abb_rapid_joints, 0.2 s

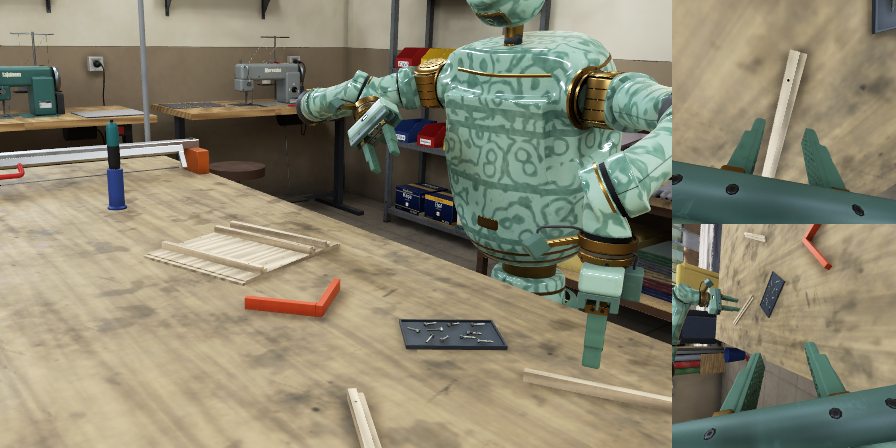R joints 83 51 -69 138 -129 58 65, 442 -29 203, 32 77 -56, 30 -64 -71, 45. L joints 109 58 -113 53 -103 91 -94, 572 553 58, 0 0 -100, -87 -50 1, 41. Torso joints 210. Base. Camera 1314 1016 439, -57 -78 -26, -81 58 2
T_ROB_R: MoveAbsJ [83.3,50.6,-68.8,137.6,-129.2,57.5,64.9], vmax, fine, tool0;
T_ROB_R: g_MoveTo 45.4;
T_ROB_L: MoveAbsJ [108.7,57.9,-113.3,53.2,-103.1,91.1,-94.0], vmax, fine, tool0;
T_ROB_L: g_MoveTo 41.3;
Set_torso [209.9];
Set_base [0.0,0.0,0.0];

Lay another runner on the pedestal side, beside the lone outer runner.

T_ROB_L: MoveAbsJ [105.3,58.0,-112.3,52.2,-101.7,87.5,-93.1], vmax, fine, tool0;
Set_base [0.0,0.1,0.0];
